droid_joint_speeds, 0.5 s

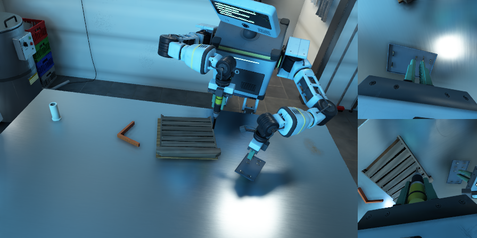R joints 132 19 -91 99 102 -91 80, 469 -36 223, 0 0 -100, 0 100 0, 32. L joints 98 35 -74 90 77 -90 128, 550 174 54, -2 -10 -99, -97 25 0, 11. Torso joints 377. Base. Camera 1493 109 937, -74 -24 -63, -36 93 7

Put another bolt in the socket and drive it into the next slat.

[0.00, 0.00, 0.00, 0.00, 0.00, 0.00, 0.00, 0.87, -0.01, -0.04, -0.05, -0.05, -0.10, -0.01, 0.01, 0.90, 0.000, 0.000, 0.000, 0.000]
